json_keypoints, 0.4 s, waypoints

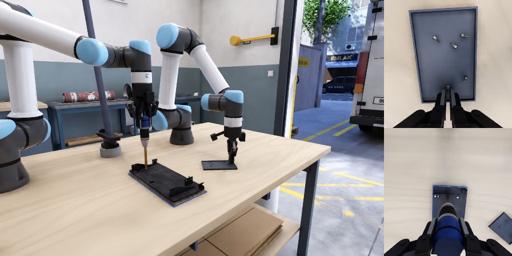R 317 19 215, -1 1 -100, -4 100 1, 35. L 500 343 34, 0 0 -100, -74 67 0, 6. Camera 1067 -408 379, -72 66 -22, 67 74 0
{"right": {"points": [318.2, 17.5, 335.5, 317.7, -9.1, 215.2, 315.6, 46.2, 215.7]}, "left": {"points": [500.5, 343.1, 154.0, 490.5, 351.4, 34.0, 509.6, 334.3, 33.9]}}

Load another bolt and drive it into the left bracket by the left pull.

{"right": {"points": [318.3, 17.5, 334.4, 317.5, -4.2, 214.2, 315.8, 41.3, 214.7]}, "left": {"points": [500.2, 342.9, 153.9, 489.4, 352.1, 33.9, 510.4, 333.1, 33.9]}}
